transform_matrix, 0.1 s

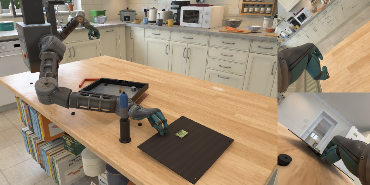R 271 -943 26, 19 -75 -64, 22 -60 77, 3, tips 15 41 123, 16 57 125, 5 59 126, -14 55 124. L 510 329 194, 0 0 -100, -99 -17 0, 16, tips 17 -25 107, 17 -68 107, 6 -43 74, -10 -41 66. Base. Camera -241 -1556 521, 50 78 -38, 84 -54 -1
right matrix: 0.958 0.221 0.185 0.271 0.283 -0.601 -0.747 -0.943 -0.054 0.768 -0.638 0.026; gripper: 0.003; thumb: 0.015 0.041 0.123; index: 0.016 0.057 0.125; middle: 0.005 0.059 0.126; ring: -0.014 0.055 0.124
left matrix: 0.170 -0.985 0.000 0.510 -0.985 -0.170 0.000 0.329 0.000 0.000 -1.000 0.194; gripper: 0.016; thumb: 0.017 -0.025 0.107; index: 0.017 -0.068 0.107; middle: 0.006 -0.043 0.074; ring: -0.010 -0.041 0.066
base: 0.000 0.000 0.000

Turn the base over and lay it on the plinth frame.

right matrix: 0.957 0.225 0.182 0.269 0.285 -0.621 -0.730 -0.934 -0.051 0.751 -0.658 0.023; gripper: 0.000; thumb: 0.018 0.070 0.108; index: 0.020 0.036 0.116; middle: 0.005 0.046 0.119; ring: -0.014 0.056 0.124
left matrix: 0.170 -0.985 0.000 0.509 -0.985 -0.170 0.002 0.331 -0.002 0.000 -1.000 0.194
